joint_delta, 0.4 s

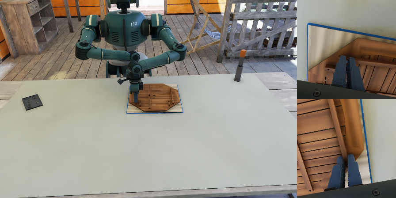R joints 85 4 -105 108 -107 79 -73, 322 59 31, 13 0 -99, 0 -100 0, 7. L joints 76 22 -88 87 -103 86 -30, 480 60 40, 1 -1 -100, -100 9 -1, 5. Torso joints 324. Base. Camera 1610 95 793, -83 3 -55, 5 100 -1

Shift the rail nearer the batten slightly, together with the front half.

R507505505504511513500493 L481493487478491485498495 T499 B500500500
